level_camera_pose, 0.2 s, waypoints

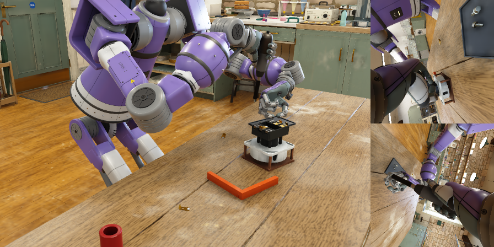R 278 215 1085, 90 43 1, 0 -2 100, 0, tips 65 96 79, 21 36 80, 5 31 71, -11 30 66. L 294 409 1125, 8 48 -88, 100 0 9, 0, tips 18 -35 107, 19 -58 108, 7 -44 74, -10 -40 66. Base. Camera 1254, 0 36 93, 100 0 0
R569554521590543501500498600000t500500500i500500500m500500500r500500500 L573602531508548412600500509000t500500500i500500500m500500500r500500500 B500500500

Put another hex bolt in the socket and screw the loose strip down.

R566553509591541507491505599000t499500501i500500498m500501497r500502497 L568604522496551414600500495000t500498500i500505500r500500499
